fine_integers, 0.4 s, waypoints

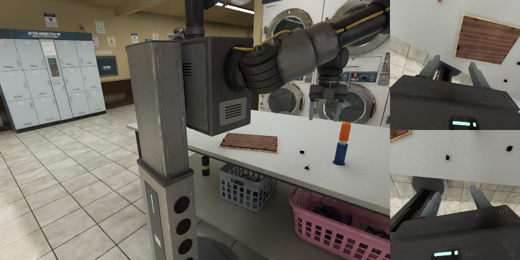R 421 -280 260, 0 0 -100, 50 -87 0, 70. L 421 279 264, -1 0 -100, 50 -87 0, 70. Base. Camera -404 -601 492, 55 77 -32, 80 -60 -5
42107,-28040,26023,-30343,-8122,-49,6998,42125,27944,26403,30323,8130,-115,6981,0,0,0

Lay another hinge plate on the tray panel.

42552,-28722,25350,-30568,-7235,-47,3398,42114,27974,26405,30322,8133,-112,6981,-1,0,2
